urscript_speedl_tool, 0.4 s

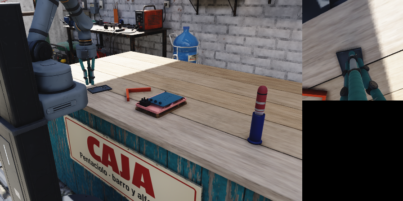R -334 430 1305, 0 100 0, -91 0 42, 16. Base. Camera 1242, -1 38 92, 100 2 0

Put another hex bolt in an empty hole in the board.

speedl(in_tool([-0.020, -0.020, 0.043, 0.00, 0.00, 0.16]), a=5)
rq_move(222)
set_base([0.000, 0.000, 0.000])
